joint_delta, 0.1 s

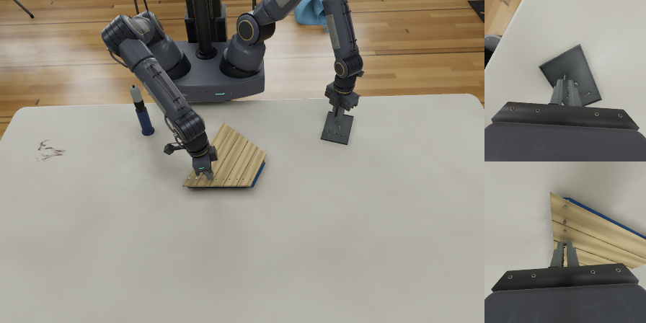R joints -15 65 12 67 -26 56 -58, 559 39 56, -1 15 -99, -100 -9 0, 6. L joints 48 23 -1 111 -24 33 -82, 293 490 41, -1 0 -100, 78 62 0, 9. Torso joints 478. Base. Camera 1290 173 1011, -63 -2 -77, 1 100 -4

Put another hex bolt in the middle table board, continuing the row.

R501503500498500498499494 L500500500500500500500501 B500500500
